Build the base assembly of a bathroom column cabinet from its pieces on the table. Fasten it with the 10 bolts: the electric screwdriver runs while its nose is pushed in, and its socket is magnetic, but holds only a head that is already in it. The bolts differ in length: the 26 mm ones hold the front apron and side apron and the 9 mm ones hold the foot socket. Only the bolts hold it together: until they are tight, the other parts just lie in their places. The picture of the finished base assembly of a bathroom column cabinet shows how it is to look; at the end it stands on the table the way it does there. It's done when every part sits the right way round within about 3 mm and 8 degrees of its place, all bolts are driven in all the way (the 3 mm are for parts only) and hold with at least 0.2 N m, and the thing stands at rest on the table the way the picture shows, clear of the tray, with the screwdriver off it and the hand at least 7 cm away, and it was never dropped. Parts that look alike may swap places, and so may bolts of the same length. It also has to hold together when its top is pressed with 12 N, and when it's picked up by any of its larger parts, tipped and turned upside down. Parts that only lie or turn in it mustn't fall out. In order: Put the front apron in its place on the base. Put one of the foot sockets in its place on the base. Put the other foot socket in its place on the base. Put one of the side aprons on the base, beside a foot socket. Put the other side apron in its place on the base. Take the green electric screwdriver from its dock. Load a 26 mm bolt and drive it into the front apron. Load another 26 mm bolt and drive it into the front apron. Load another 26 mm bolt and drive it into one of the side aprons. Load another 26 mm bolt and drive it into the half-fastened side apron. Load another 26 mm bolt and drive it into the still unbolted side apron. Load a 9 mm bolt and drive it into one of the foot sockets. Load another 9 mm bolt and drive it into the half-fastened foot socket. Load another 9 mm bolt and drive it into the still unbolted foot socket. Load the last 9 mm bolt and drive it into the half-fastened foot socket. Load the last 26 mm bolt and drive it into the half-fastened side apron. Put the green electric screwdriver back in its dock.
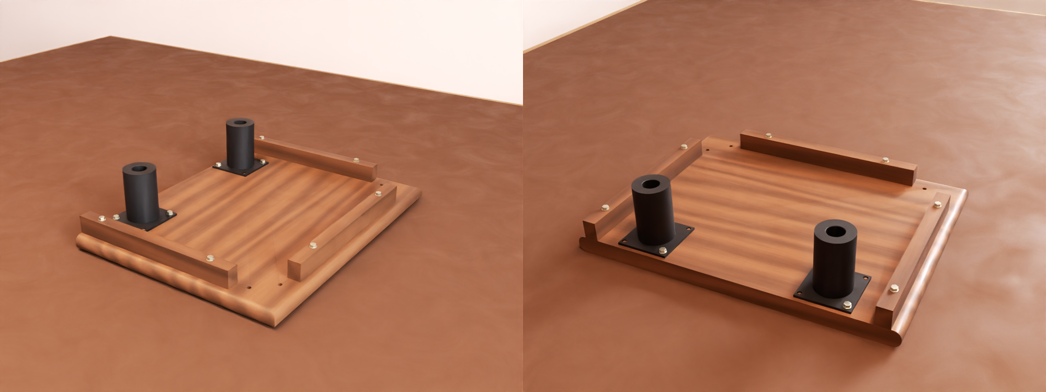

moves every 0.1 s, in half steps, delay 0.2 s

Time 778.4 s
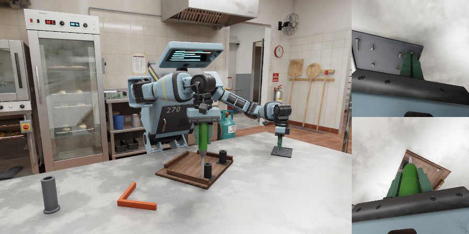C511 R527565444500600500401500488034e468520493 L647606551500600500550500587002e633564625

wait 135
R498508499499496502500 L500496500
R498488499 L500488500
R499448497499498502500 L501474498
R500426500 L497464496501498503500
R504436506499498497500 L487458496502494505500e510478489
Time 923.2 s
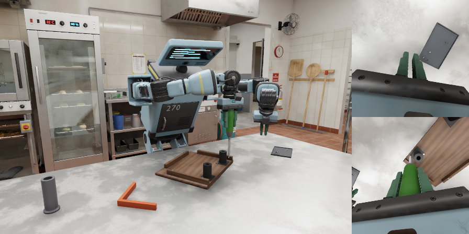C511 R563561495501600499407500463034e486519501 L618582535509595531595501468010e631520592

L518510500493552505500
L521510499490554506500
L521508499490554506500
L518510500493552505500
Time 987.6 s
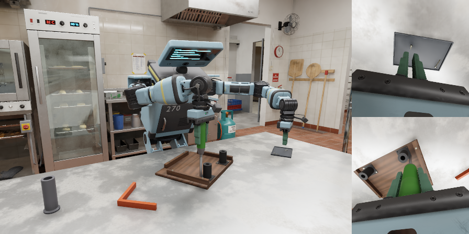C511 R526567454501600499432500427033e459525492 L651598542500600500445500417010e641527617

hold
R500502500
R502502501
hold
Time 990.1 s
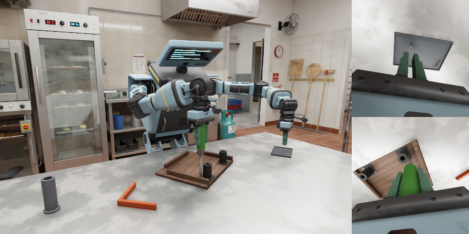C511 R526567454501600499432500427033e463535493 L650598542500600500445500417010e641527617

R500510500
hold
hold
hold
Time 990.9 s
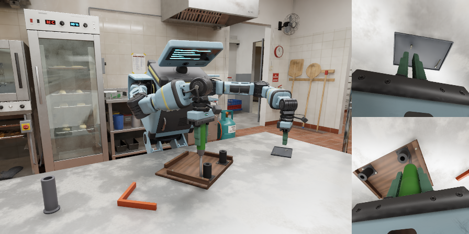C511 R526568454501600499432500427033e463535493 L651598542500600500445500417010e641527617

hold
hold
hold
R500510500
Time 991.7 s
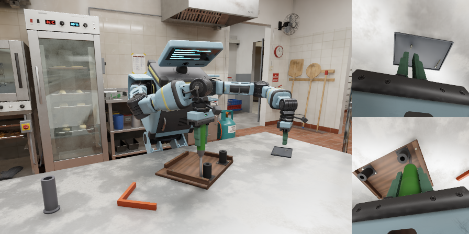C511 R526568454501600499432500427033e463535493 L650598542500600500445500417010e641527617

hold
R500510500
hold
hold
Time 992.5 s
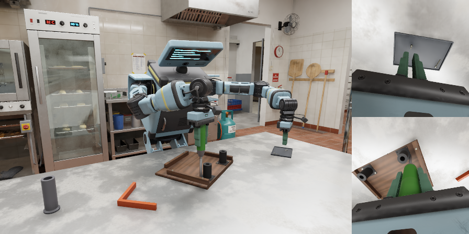C511 R526569454501600499432500427033e463535493 L650598542500600500445500417010e641527617

hold
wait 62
L500502500
L501506498
L501512498
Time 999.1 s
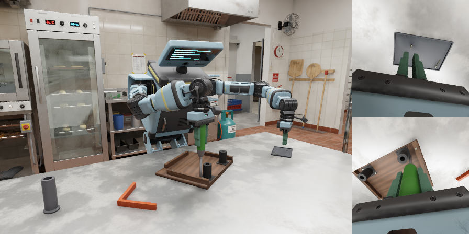C511 R526569454501600499432500427033e463536493 L650598542500600500445500417010e641527617

L501520498500502500500
L502524501
L502524501
L501520498
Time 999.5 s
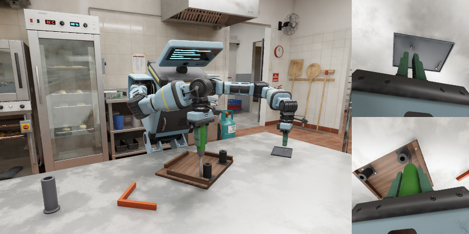C511 R526569454501600499432500427033e463536493 L651600542500600500444500417010e641528617

L501514498
L500510500
hold
hold
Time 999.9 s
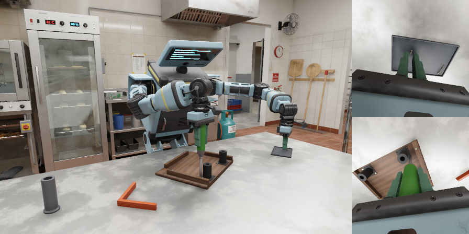C511 R526569454501600499432500427033e463536493 L651604542500600500444500417010e641530616

L501500498
hold
hold
hold
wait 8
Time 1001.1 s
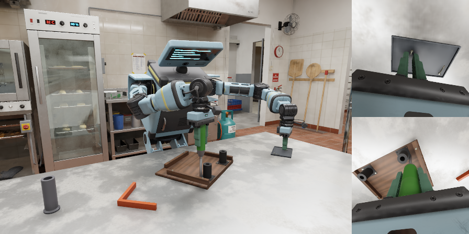C511 R526569454501600499432500427033e463536493 L651605542500600500444500417010e641530616

hold
L500504500
L500508500
L500508500
L501508498
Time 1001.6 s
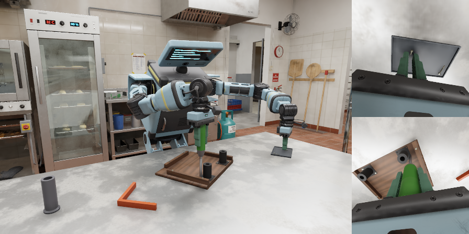C511 R526569454501600499432500427033e463536493 L651605542500600500444500417010e641530616

L501508498
L499506497
L500500500
hold
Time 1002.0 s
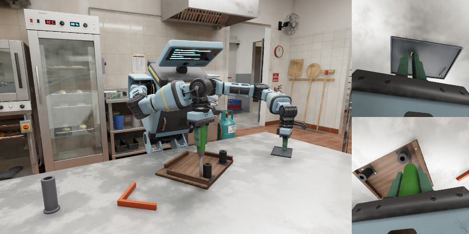C511 R526569454501600499432500427033e463535493 L651607542500600500444500417010e641531616

hold
hold
hold
hold
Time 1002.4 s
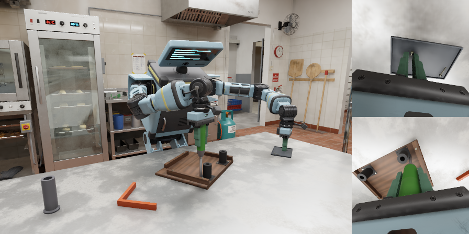C511 R526569454501600499432500427033e463536493 L651606542500600500444500417010e641531616

L501502498500500500497
R500510500
hold
L498500499500500500497
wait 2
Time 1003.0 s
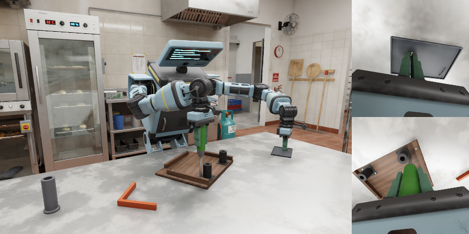C511 R526569454501600499432500427033e463536493 L651607542500600500444500417004e641531616

hold
hold
L501500498500500500506
hold
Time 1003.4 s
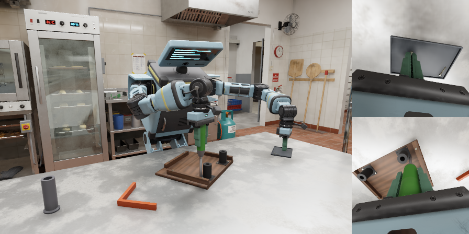C511 R526569454501600499432500427033e463536493 L651607542500600500444500417002e641531616

hold
L500502500
hold
hold
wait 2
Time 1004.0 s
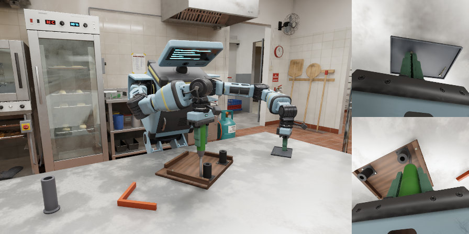C511 R526569454501600499432500427033e463536493 L651607542500600500444500417002e641531616

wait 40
R500508500 L501500498
R500506500502498501500 L500496500
R500490500502496501500e497482496 L500488500
R498450499e494448495 L498474499
R496422498e495428496 L492462498498504499500
R500426500e501436498 L480454495496512498500
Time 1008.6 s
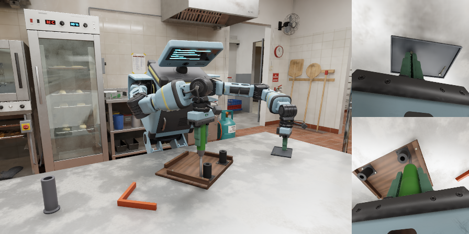C511 R526568454500600499433500426033e463534493 L651605542500600500444500417002e641531616

R502458505501498498500 L463458493494518495500e503480512
R507464512505496494500e497470501 L443464485488528492500
R513460524512494488500 L424470478485538490500
R517468542520492485500e494484499 L410482478483544489500
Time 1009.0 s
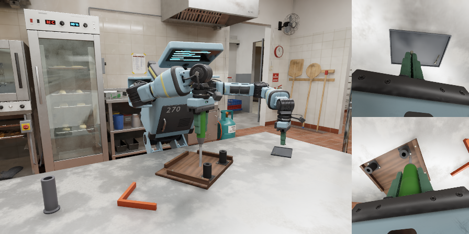C511 R526555454501600500433501425033e462522492 L646597541502600497438499422002e641528619

R525466554526488479500e487484498 L403480470481546489500e499492497
R526474566532486476500 L400482473481548489500
R528478574535484470500 L399478471481548489500
R527490578536484471500 L399490475480546490500
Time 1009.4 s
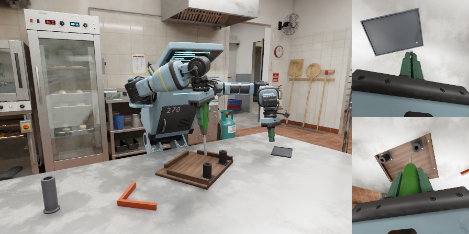C511 R530548463511598514439518423033e461518492 L628592536507598483416497445002e642526620

R529486577536486473500e490532497 L400484469478548494500
R527490567531488477500 L397484470479548498500
R524496556525490481500 L395482469478548500500e492500471
R519504543518492486500 L396482471476548504500
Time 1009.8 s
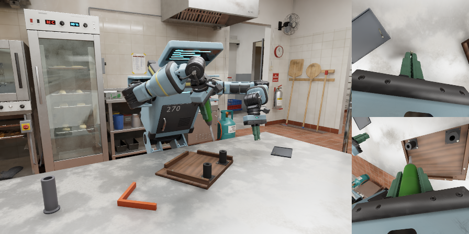C511 R536544479528587541455550426033e458524491 L606588530505594466402498479002e641526615

R513508529511496492500 L395482473477548506500
R509514518504498495500 L392486476478546505500
R507508508 L392482474478546505500e485506457
L402484472479542506500
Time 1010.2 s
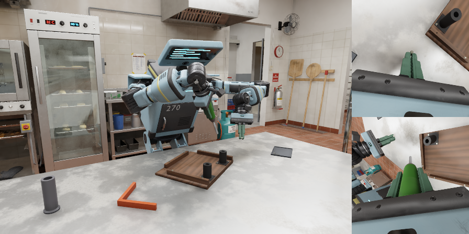C511 R540545489534577554465564431033e457529492 L583584523488586451401496516002e639527609

L416486472482534505500
L434490475488526503500
L454494480493516501500
L474496485496508503500
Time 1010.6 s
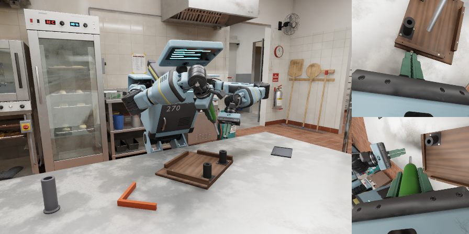C511 R541546490534577554466564431033e458531492 L561580517470578445411498546002e635528599

L489498490
L498500495500500500500
hold
hold
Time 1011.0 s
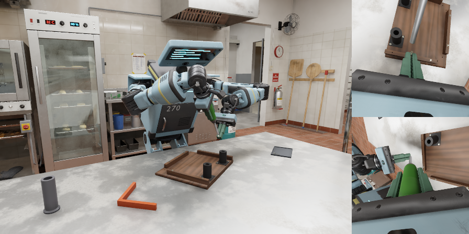C511 R541546490534577554466564431033e458531492 L554579514464575445415498553002e632529594

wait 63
L498498499
hold
L499494497
L500492496
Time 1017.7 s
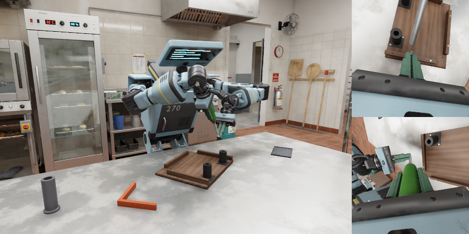C511 R541546490534577554466564431033e458531492 L554579513465576445415499553002e632529594

L499490493
L500492491
L501492494
L499494497
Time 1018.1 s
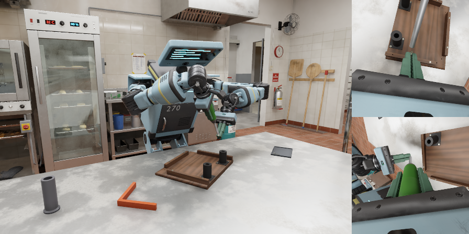C511 R541546490534577554466564431033e458531492 L554577512464576445415499553002e632528593

L499496497
hold
hold
hold
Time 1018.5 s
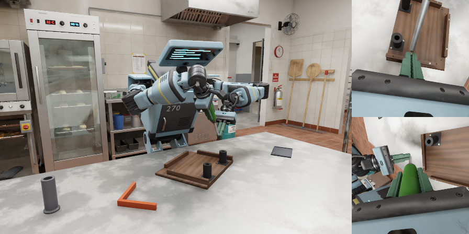C511 R541546490534577554466564431033e458531492 L554576511465576445415499553002e631527592

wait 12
L498498499
L497496496
L497496496
L497496496
L497494496
L498492495
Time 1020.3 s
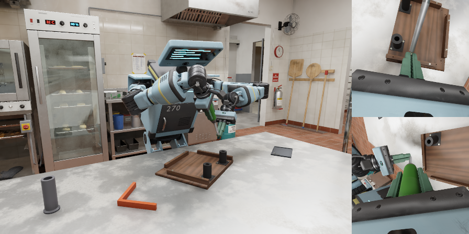C511 R541546490534577554466564431033e458531492 L554576511465576445415499553002e631527592

L496492494
L496492494497500501500
L495490496
L496490494
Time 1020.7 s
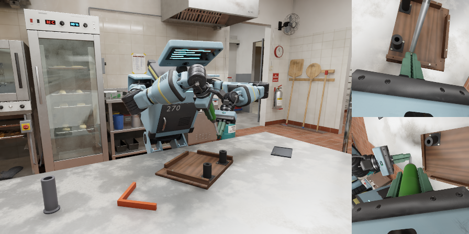C511 R541546489534577554466564431033e458530492 L553575510465576446415499553002e631527591

R502502505502500501500 L495490493497500501506
L496490494
L496488494
R503504504 L495488493
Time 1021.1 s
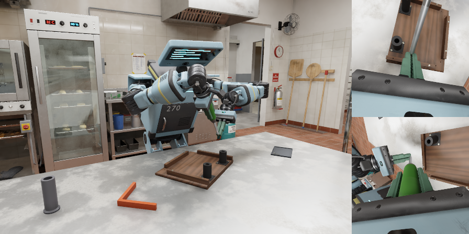C511 R541546489534577554466564431033e458530492 L553575510465576445415499553002e630526590

L495488493
L495488493
R500498500500500500500 L500498500500500500500
L501500503497500501506
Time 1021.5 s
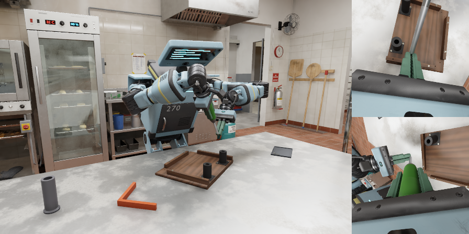C511 R541546489534577554466564431033e458530492 L553574509465576446415499553002e630526589

L500498500
hold
hold
hold
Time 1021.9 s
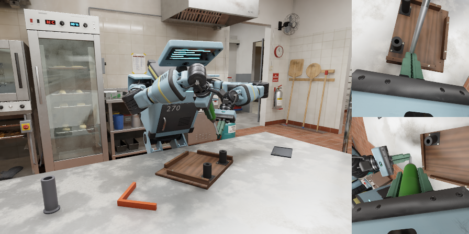C511 R541545489534577554466564431033e458530492 L553574509465576445415499553002e630526590

hold
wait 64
L499500497499500502514
L499500497499500502510
hold
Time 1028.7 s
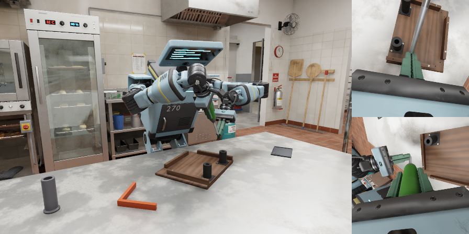C511 R541545489534577554466563431033e458530492 L553574509465576445415499553002e630526590

hold
L499500502
L501500503
L503500504
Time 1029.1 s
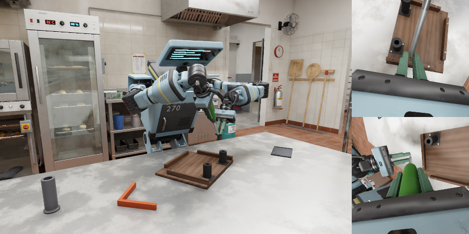C511 R541546489534577554466564431033e458530492 L553574509465576445415499553012e630526590

L505494507
L508490511
R498498499 L513484515500496500500
R498500495497500501500 L517484515500488500500
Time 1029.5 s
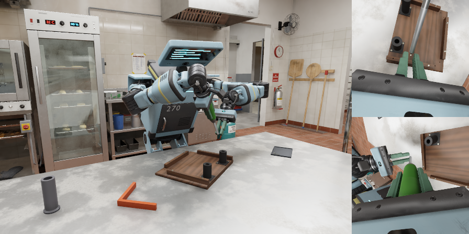C511 R541546489534577554466564431033e458530492 L554573510465576445415499553012e631526591

R499500484491500505500 L524488514503476499500
R501500471484500510500 L530494512505468498500
R500500455477502515500 L535500506507458499500
R499502442468502520500 L536508504509450500500
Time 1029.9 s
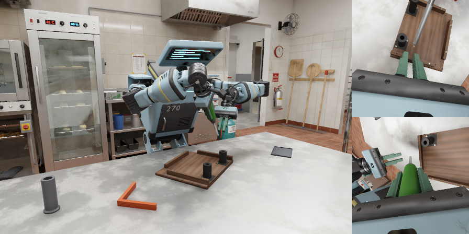C511 R541546486532580551464559428033e458529492 L558570513472576442409498541012e633525594

R498502430460502523500 L534510503509448500500
R498500428458502526500 L534508503507448499500
R498500428459502525500 L536508504507448499500
R498504432463500522500 L537510507509448500500
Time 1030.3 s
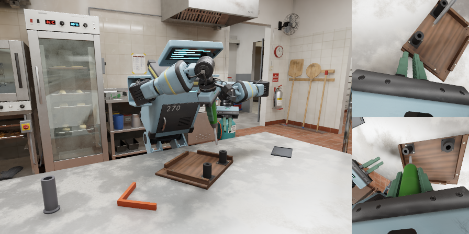C511 R540547473518594528456533417033e465521493 L566572514494580440400497506012e632525593

R498514445470500516500 L537510507509446500500
R497524461479502512500 L536508509509446500500e485494477
R498536477488502507500 L536508509508448502500
R500542491 L536508509507448504500
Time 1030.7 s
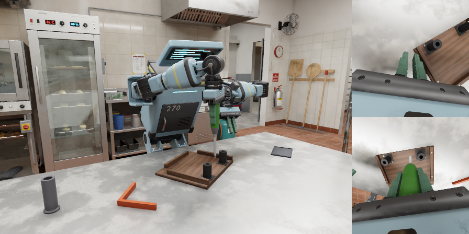C511 R540549460504600503452505412033e473514495 L574574515517584448406498466012e629525588

R501542498499500502500 L533510510506448505500
R500532500 L533508510506448505500
R499524502 L531508509506448505500
R498516499 L531508509505448504500
